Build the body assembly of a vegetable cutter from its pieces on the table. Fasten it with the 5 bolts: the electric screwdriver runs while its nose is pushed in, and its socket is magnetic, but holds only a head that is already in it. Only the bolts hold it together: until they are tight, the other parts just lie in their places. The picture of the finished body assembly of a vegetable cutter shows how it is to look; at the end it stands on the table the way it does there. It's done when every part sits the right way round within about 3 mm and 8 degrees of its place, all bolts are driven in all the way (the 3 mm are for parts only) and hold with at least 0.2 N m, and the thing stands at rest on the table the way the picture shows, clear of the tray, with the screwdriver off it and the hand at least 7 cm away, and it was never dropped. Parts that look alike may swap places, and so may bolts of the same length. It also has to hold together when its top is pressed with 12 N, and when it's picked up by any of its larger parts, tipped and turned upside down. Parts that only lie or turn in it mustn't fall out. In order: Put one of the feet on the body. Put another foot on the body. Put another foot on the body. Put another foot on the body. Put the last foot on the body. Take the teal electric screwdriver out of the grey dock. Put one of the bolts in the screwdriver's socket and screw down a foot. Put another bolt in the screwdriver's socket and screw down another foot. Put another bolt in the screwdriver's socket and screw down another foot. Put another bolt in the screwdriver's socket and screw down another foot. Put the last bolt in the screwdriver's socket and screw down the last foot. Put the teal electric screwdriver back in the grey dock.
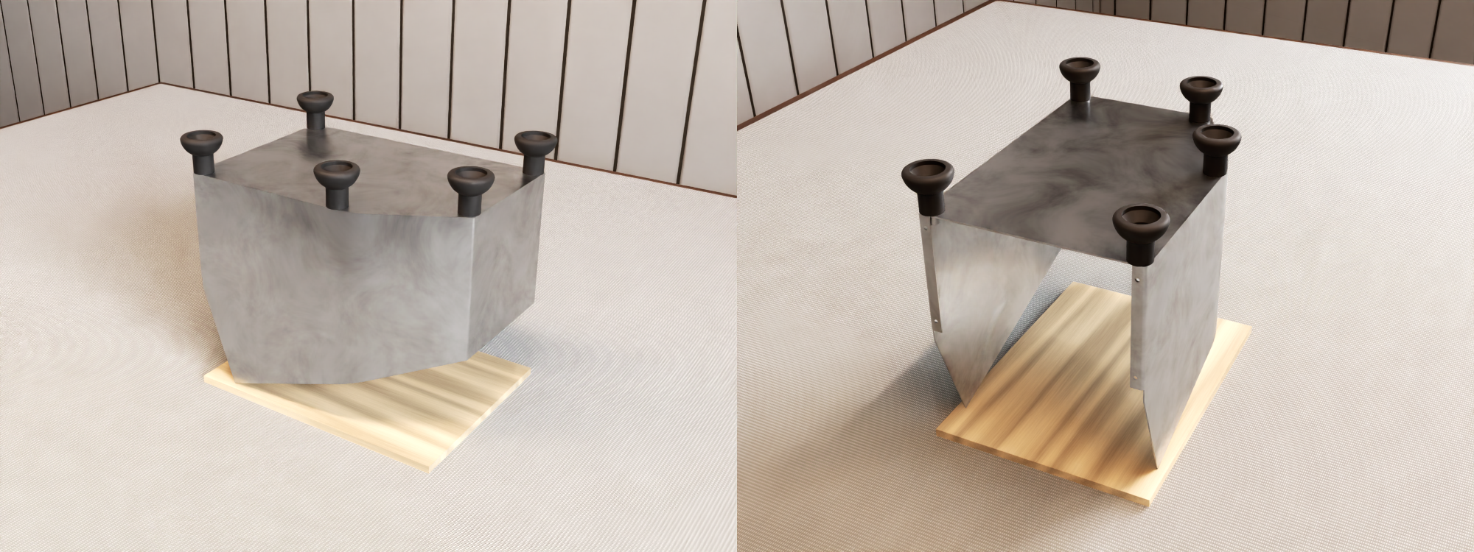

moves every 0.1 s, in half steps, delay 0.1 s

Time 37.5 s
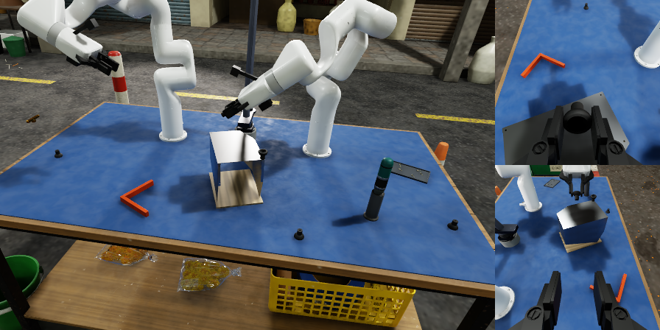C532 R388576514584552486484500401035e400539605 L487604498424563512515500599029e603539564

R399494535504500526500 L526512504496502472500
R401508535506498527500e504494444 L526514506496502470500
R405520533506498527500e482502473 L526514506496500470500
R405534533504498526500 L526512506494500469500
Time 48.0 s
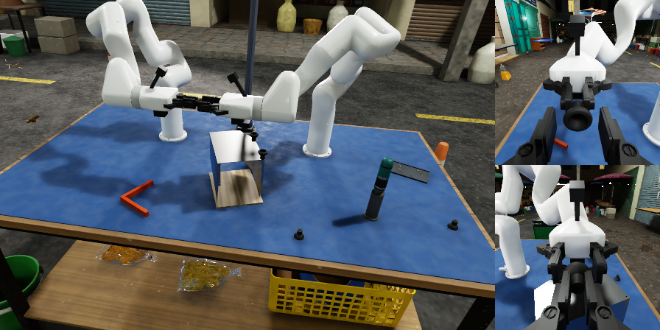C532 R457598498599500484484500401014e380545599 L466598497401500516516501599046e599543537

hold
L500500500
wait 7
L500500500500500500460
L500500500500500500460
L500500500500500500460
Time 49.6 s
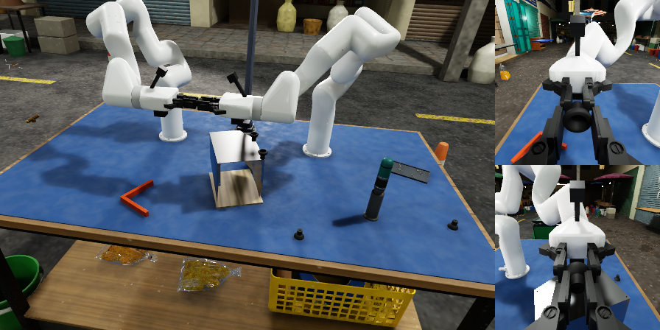C532 R457598498599500484484500401014e380545599 L466598497401500516516500599030e599543537

hold
R500500500500500500522
hold
hold
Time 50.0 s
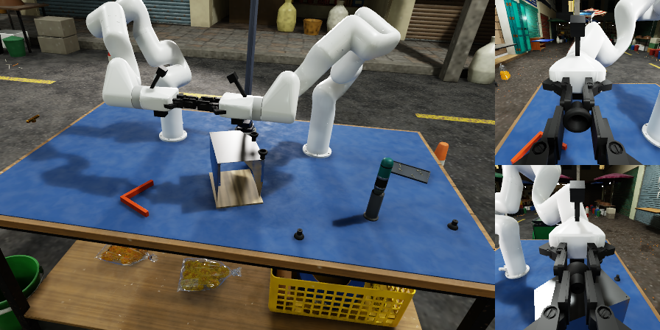C532 R457598498599500484484500401014e380545599 L466598497401500516516500599029e599543537

hold
hold
hold
R496500502 L506500500
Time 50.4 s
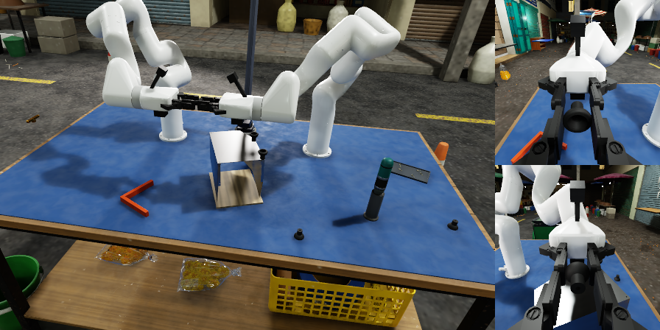C532 R457598498599500484484500401036e380545599 L466598497401500515515500599029e599543537

R486500503 L520500498498500498500
R470500504500500500510 L530504498499500490500
R453498507 L530506504498502478500
R441496510 L527510512494502467500
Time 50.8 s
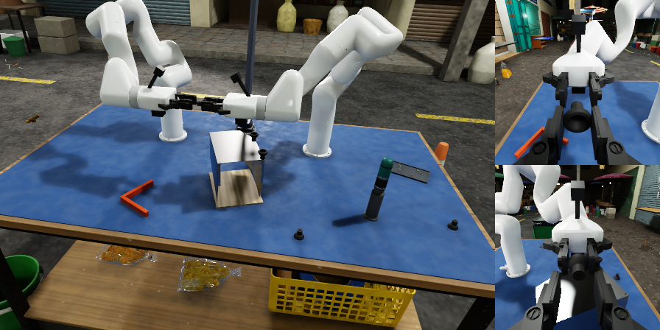C532 R454598498599500484484500401036e380546600 L469598496401503515515500599029e602543539

R433492509 L525510512493500463500
R435492507 L523512516495500464500
R441492506 L521512520495500465500
R455494507 L521512518495500465500
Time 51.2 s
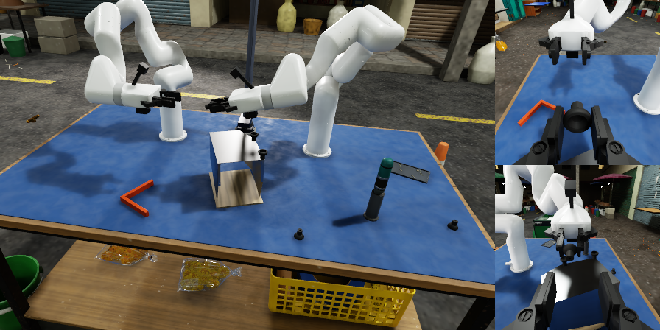C532 R440597500599500484484500401046e379547605 L475600499405528515516500599029e606542548

R467494506 L521514520495502464500
R482496505 L521512520495500464500
R492498501 L520514522495500465500
L520516522495500465500
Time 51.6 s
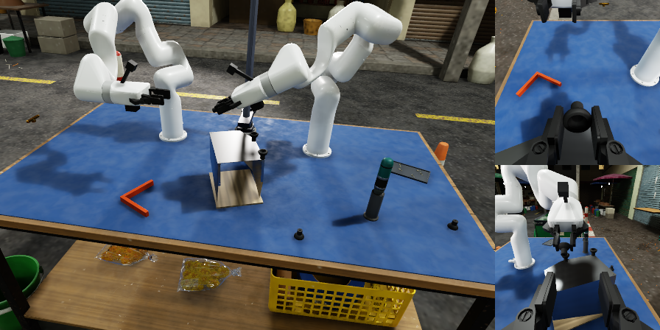C532 R433596502599500484484500401046e379548607 L480603503416553513515500599029e607540558

L521516520495500464500
L519516519495502464500
L517516519495502464500
L517518519495500464500
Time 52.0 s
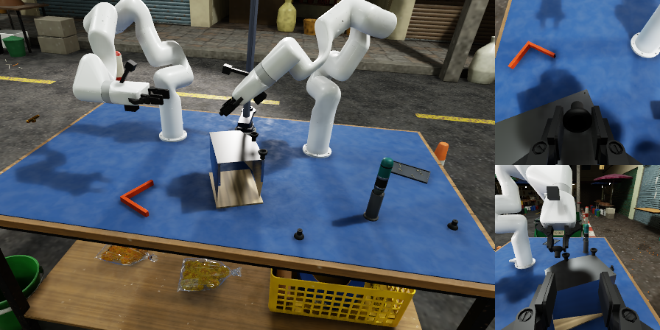C532 R433596502599500484484500401046e379548607 L484606508433574510515500599029e604539566

L516514521495500465500
L518516521495500464500
L517518519495500464500
L515518517495500464500
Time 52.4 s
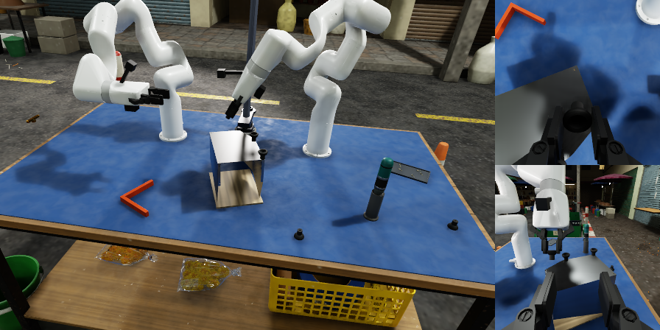C532 R433596502599500484484500401046e379548607 L488610512455589507515500599029e600538570

L515518517495500464500
L515520515495500464500
L513522515497500464500
L511524513496500468500
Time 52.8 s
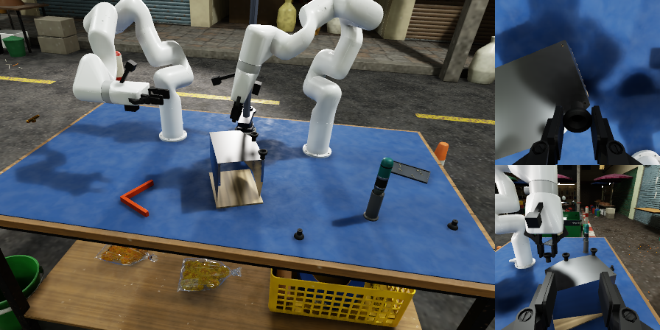C532 R433596502599500484484500401046e379548607 L492615516481598503515500599029e593536570

L507526511496502476500
L504526506497502486500
L500520504
L498512502
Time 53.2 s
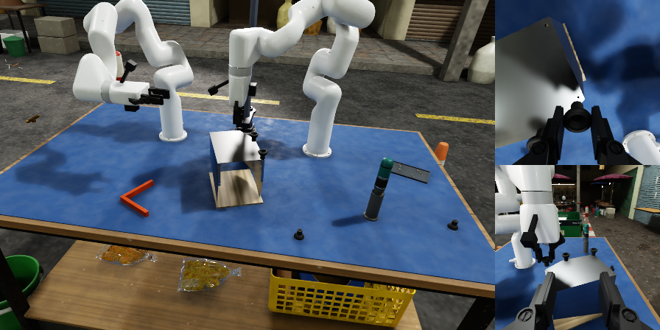C532 R433596502599500484484500401046e379548607 L494620518499600500516500599029e586535567

L500508500
L500508500
L500506500
hold
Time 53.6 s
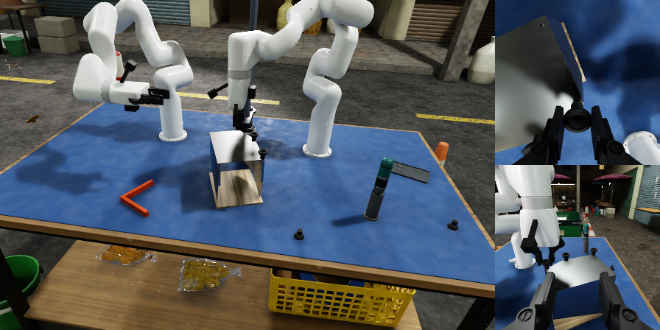C532 R433596502599500484484500401046e379548607 L493622518500600500516500599029e585535567

hold
L500500500
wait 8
L500502500
L502504502
L502506502
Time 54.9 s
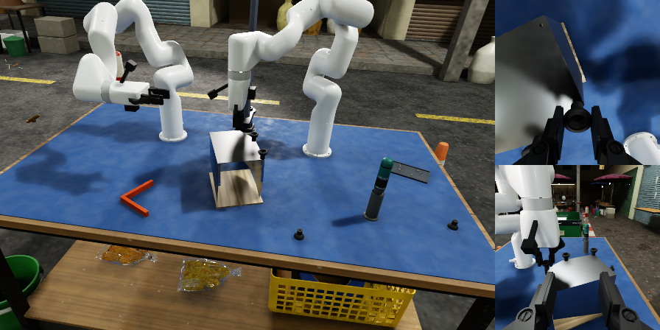C532 R433596502599500484484500401046e379548607 L493623518500600500516500599029e585535567

L500504500
hold
L500504500
L500504500
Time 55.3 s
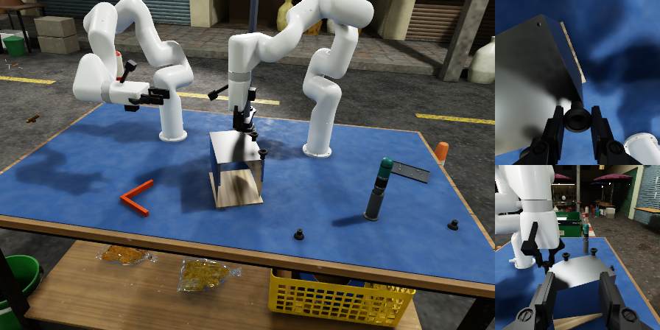C532 R433596502599500484484500401046e379548607 L493624518500600500516500599029e585535567

hold
L500502500
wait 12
L500502500500500500517
hold
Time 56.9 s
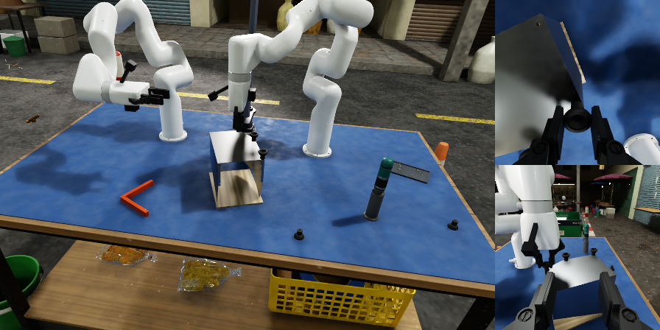C532 R433596502599500484484500401046e379548607 L493624518500600500516500599029e585535567

hold
hold
L500498500
hold
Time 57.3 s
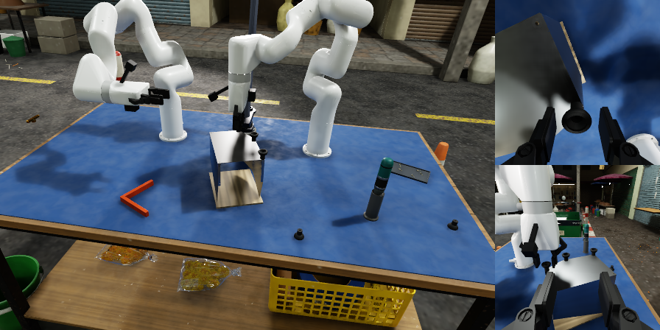C532 R433596502599500484484500401046e379548607 L494625518500600500516500599046e585535567

L500494500
L500480500
L498460496500500500490
L499444482
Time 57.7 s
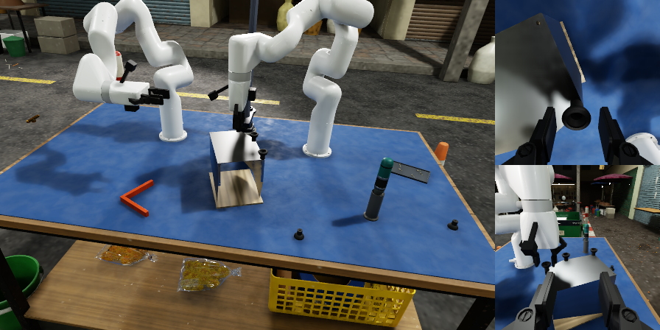C532 R433596502599500484484500401046e379548607 L494623518500600500516500599046e586535567

L503440462
L507446432
L513462411
L519482401
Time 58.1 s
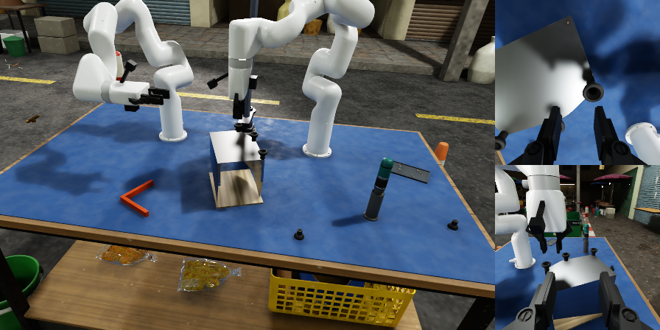C532 R433596502599500484484500401046e379548607 L494610510499600500516500599036e585535566

L522496399
L526508396
L528514400
L533522402
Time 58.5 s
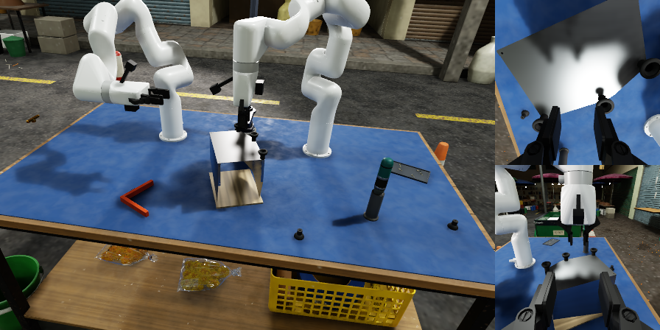C532 R433596502599500484484500401046e379548607 L499609488500600500516500599036e577535560

L539526405
L543532411
L545536413
L548540417
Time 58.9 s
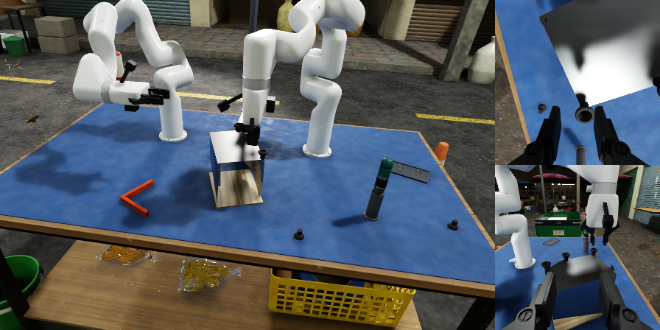C532 R433596502599500484484500401046e379548607 L507614467500600500516500599036e570537552

L550544424
L556550426
L557556432
L559560438e479518464
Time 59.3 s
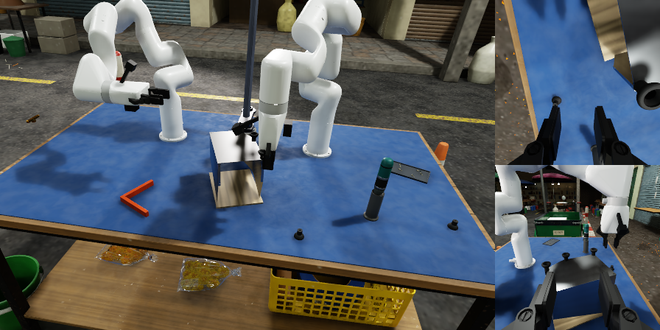C532 R433596502599500484484500401046e379548607 L518624450500600501516500599036e565540543

L560566446
L560568452
L561574460
L557582468
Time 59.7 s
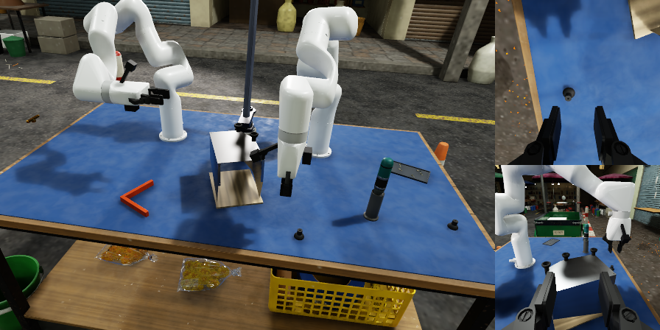C532 R433596502599500484484500401046e379548607 L531638437500600500516500599036e561544535

L546586477
L529578486
L515564493
L504548498
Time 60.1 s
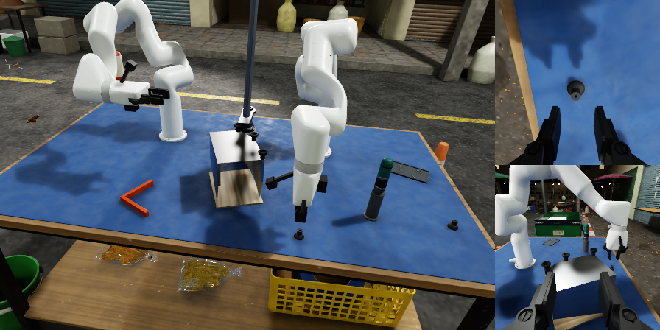C532 R433596502599500484484500401046e379548607 L541656432500600500516500599036e559550526

L500530500
L500514500
hold
hold
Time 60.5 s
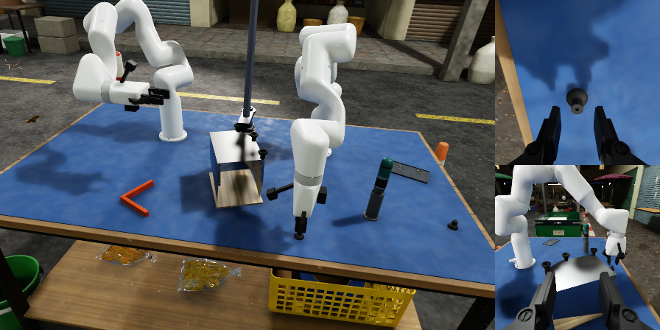C532 R433596502599500484484500401046e379548607 L542663431500600500516500599036e558552523

hold
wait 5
L500502500
L500508500
L500514500
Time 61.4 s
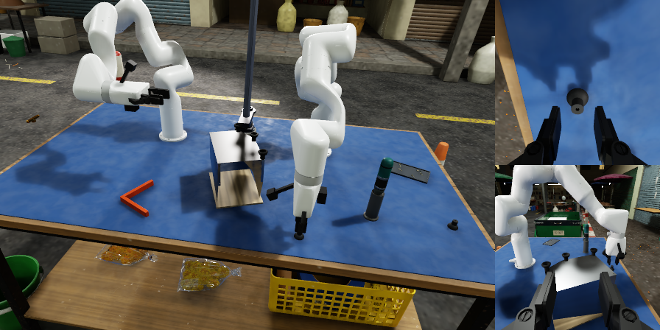C532 R433596502599500484484500401046e379548607 L542663431500600500516500599036e558552523

L500518500
L500518500
L500516500
L500512500
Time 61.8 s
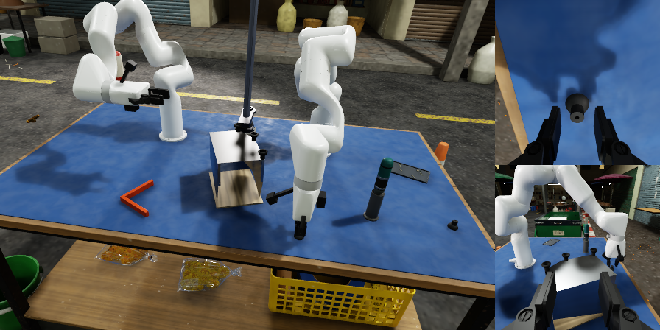C532 R433596502599500484484500401046e379548607 L542667431500600500516500599036e557553522

L502508500
L500506500
L500504500
hold
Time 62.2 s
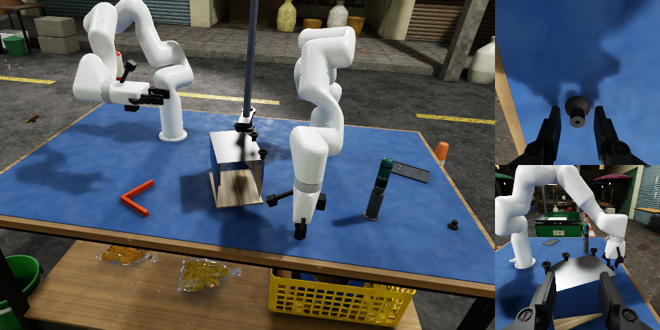C532 R433596502599500484484500401046e379548607 L542669431500600500516500599036e557554521

hold
hold
hold
L500500500
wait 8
L500500500500500500464
hold
hold
hold
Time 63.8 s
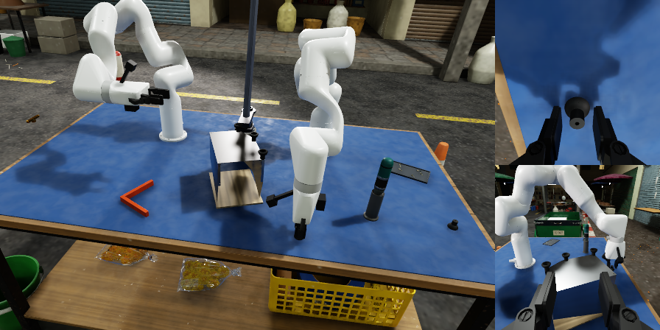C532 R433596502599500484484500401046e379548607 L542669431500600500516500599030e557554521

hold
hold
hold
hold
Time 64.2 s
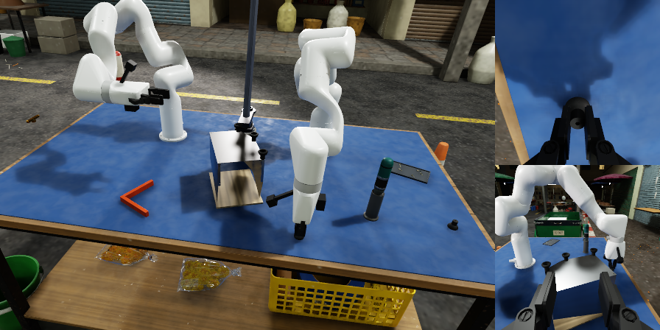C532 R433596502599500484484500401046e379548607 L542669431500600500516500599015e557554521

hold
R507498492 L500490500
R519498481 L500474500
R534496468 L500454502502500506500
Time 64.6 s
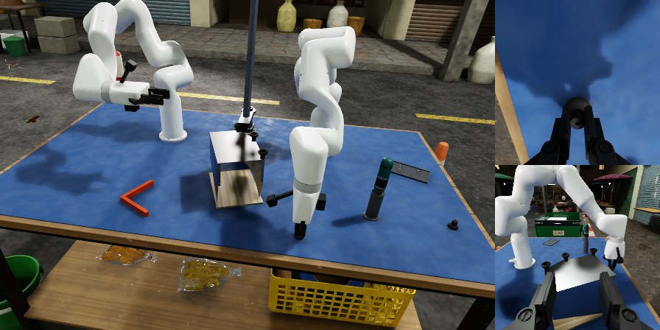C532 R433595501599500484484500401046e379548606 L542668432500600500516500599015e557554521

R543496457 L497440512503500514500
R554494450 L497432520504498524500e532468532
R560496444 L494436530506500533500
R567494441 L495440536507500537500
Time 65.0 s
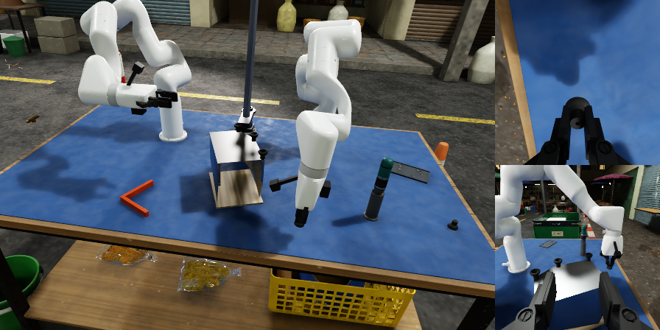C532 R442595492599500485485500401046e379546597 L542656434490599501516501599015e562548527

R569494441 L495442540507500539500
R571494441 L493442542507500539500
R572496443 L495442544507500539500
R572498447 L494444548507500539500
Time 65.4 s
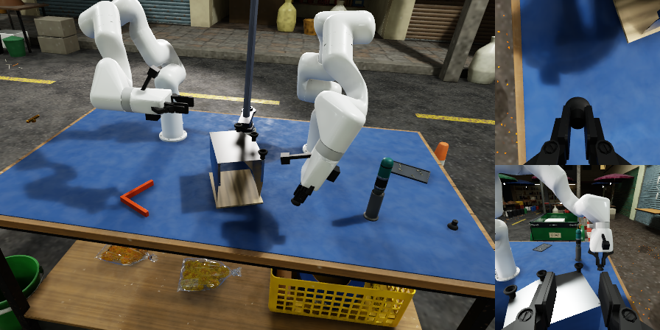C532 R457593480599500485485500401046e382545582 L540643442463593505515501599015e571542535

R576498452 L494444552507500539500
R577498462 L490442553507502539500
R582498472 L490442551507502539500
R575502492 L490448551507500539500
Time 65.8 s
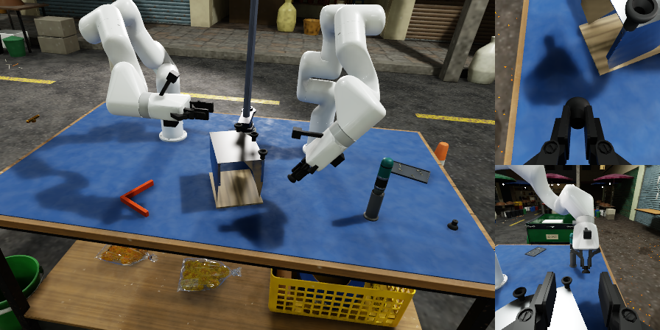C532 R474593469599500485485500401046e384547569 L539630453438578509515501599015e577538545

R563504511 L488448553509500539500
R553510538 L486448553507500539500
R542516561e514482527 L486450551507502539500
R537518573 L488450553507500539500
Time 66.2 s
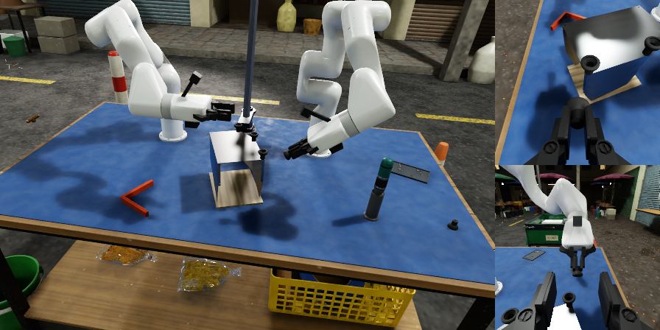C532 R488594472599500485485500401046e386547565 L536619464419558512515500599015e581536552

R540516579 L486448555507500541500
R545514566 L482450553507500541500
R553510546 L478454553507502539500
R556502524 L474456548507502539500
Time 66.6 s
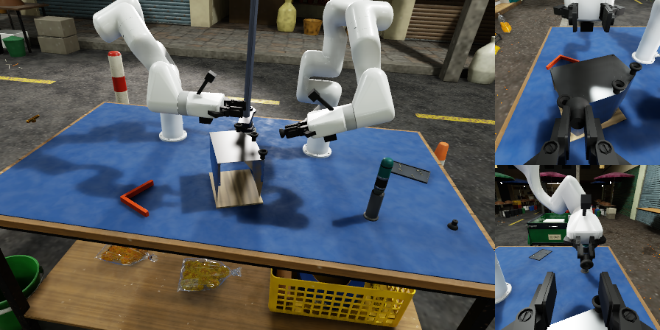C532 R497597487599500484484500401046e387544572 L533608476406532514515500599015e584535559

R552500508 L468460546507500539500
R538498497 L467470538506500533500
R524498496 L468482528502500522500
R518500497e509500489 L471490518501502512500
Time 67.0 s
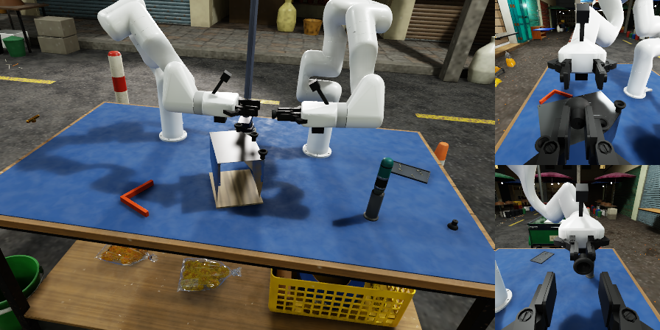C532 R508598490599500484484500401046e393542569 L526599485401506515515500599015e585535563

R512502497 L477496508502500504500
R508500499 L484500503502500502500
R506500500 L490502501
R504500496 L492502501
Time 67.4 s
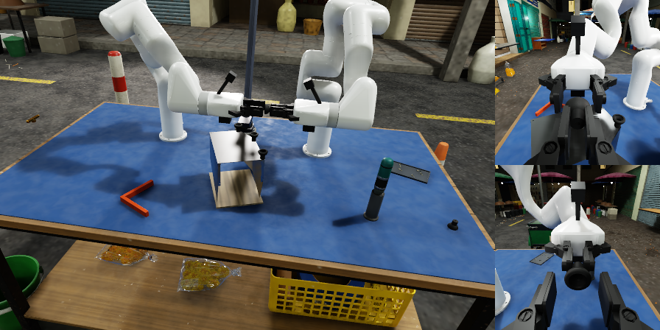C532 R511598490599500484484500401046e395542568 L521598488401500515515500599015e584535563

L494500502
R502500500 L496500502
R502500500
hold
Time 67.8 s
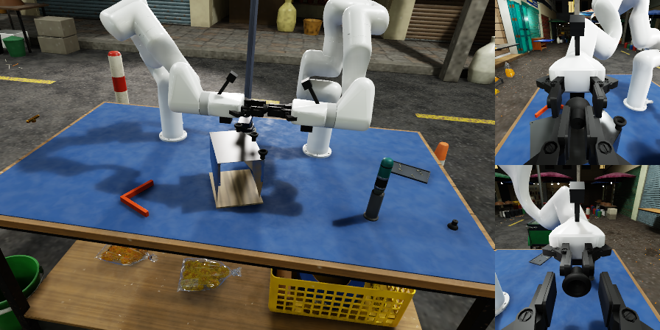C532 R511598489599500484484500401046e396542567 L520598488401500516516500599015e584535563

hold
hold
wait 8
R500500500500500500460
R500500500500500500460
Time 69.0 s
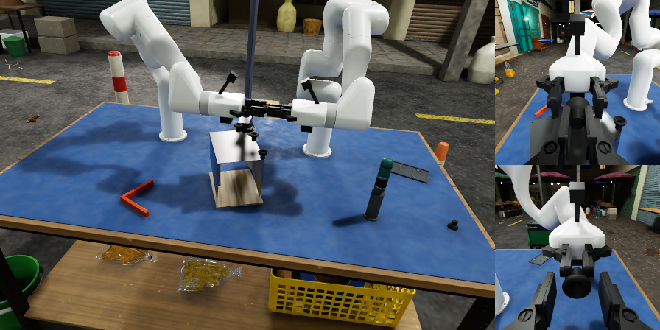C532 R512598489599500484484500401046e396542567 L520598488401500516516500599015e584535563

R500500500500500500460
R500500500500500500460
hold
hold
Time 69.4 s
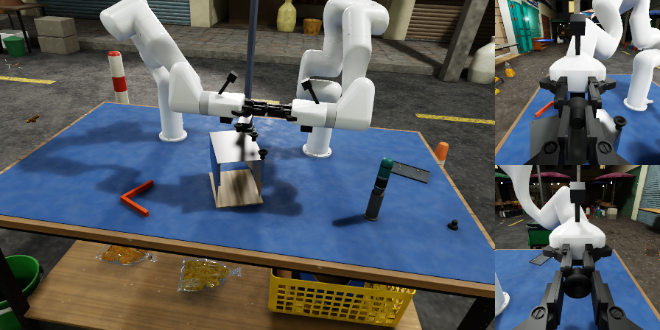C532 R512598489599500484484500401030e396542567 L520598488401500515515500599015e584535563

hold
hold
L500500500500500500521
hold
hold
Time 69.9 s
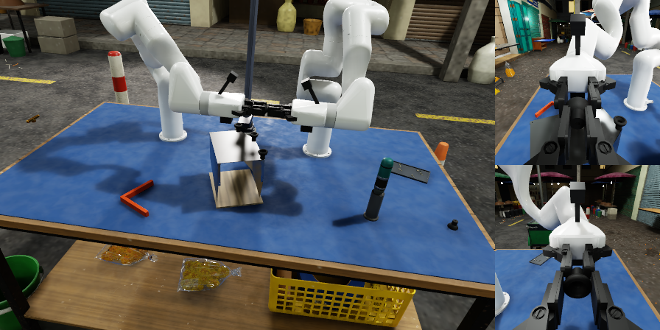C532 R512598489599500484484500401029e396542567 L520598488401500515515500599015e584535563

hold
hold
hold
hold
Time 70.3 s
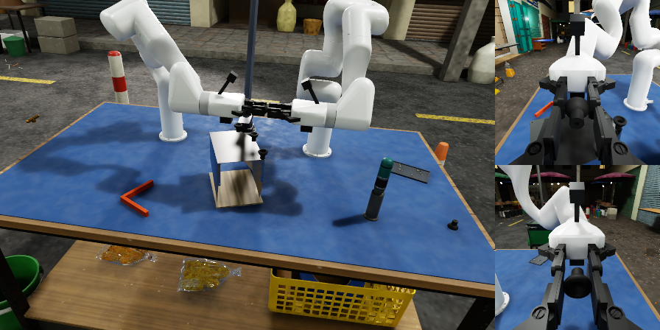C532 R512598489599500484484500401029e396542567 L520598488401500515515500599036e584535563

R492500501 L510500499
R482500503 L524500496
R471502506501500508500 L547496489498500494500
R469504512503498518500 L565494487497500486500
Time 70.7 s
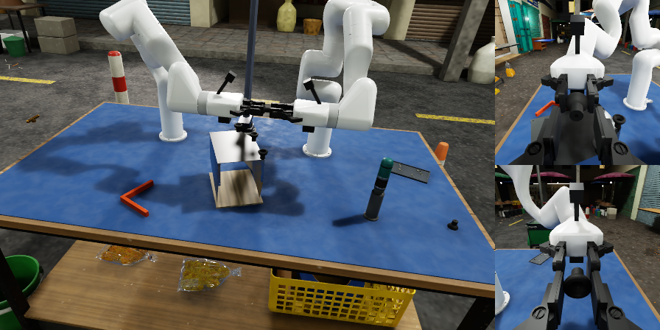C532 R510598489599500484484500401029e395542568 L523598488401500515515500599036e584535563

R469504512504498524500 L578490482496500476500
R471508512506500529500 L582488482496502468500
R471508514506500531500 L586484478495502464500
R473506516504498530500 L586488478495502464500
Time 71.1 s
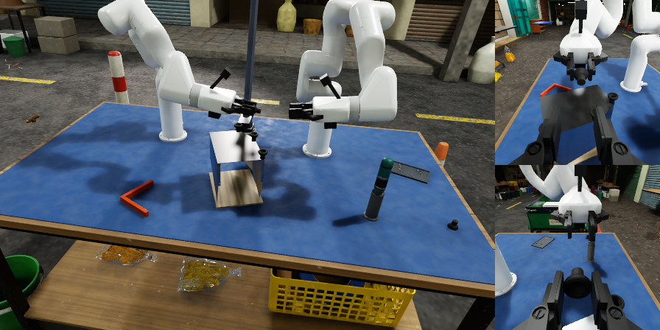C532 R503599492597517484484500401029e391541576 L538596484402516515515500599036e586535566

R473506514504500530500 L586490476493500463500
R475508514504500530500 L586490474493500463500
R475512516506500531500 L588492475495502464500
R473512516506500531500 L590496475495502464500
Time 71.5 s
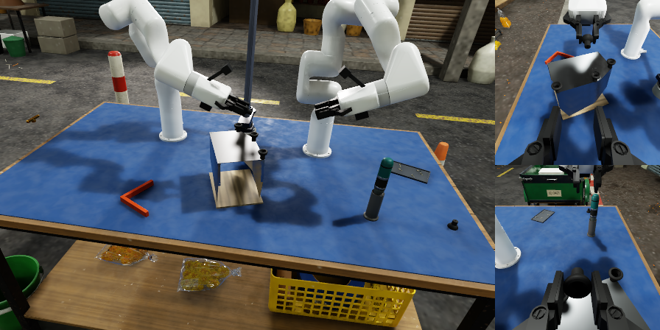C532 R497601495591540485484500401029e389541585 L557594479411543513515501599036e586535567

R473512516506498531500 L594500473495500462500
R473512516506498531500 L590506473495500462500
R475512518506498531500 L590512471495502462500
R475512518504500530500 L592514471495502462500
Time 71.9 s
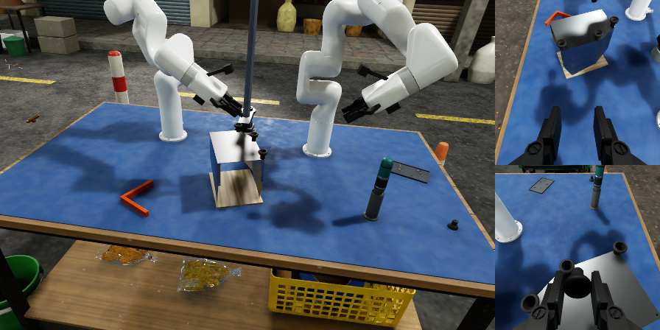C532 R491603499579559487484500401029e392540593 L577594474425566511515500599036e586535563

R475512518504500530500 L590520475495500464500
R475512518506500531500 L590522473495500464500
R475512516506500531500 L588526471495500464500
R475512516506498531500 L586532470495502462500
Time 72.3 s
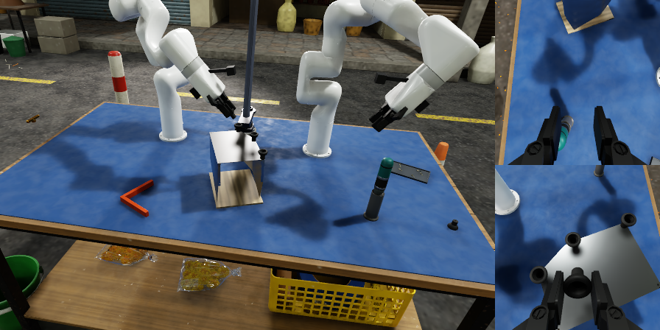C532 R485606503564576489484500401029e395539599 L598598468446584508515500599036e586536557

R477512516506498531500 L586538470493502461500
R477514516506500531500 L580540472493500463500
R477514518504500530500 L580544474495500464500
R475514518504500530500 L580546472495500462500
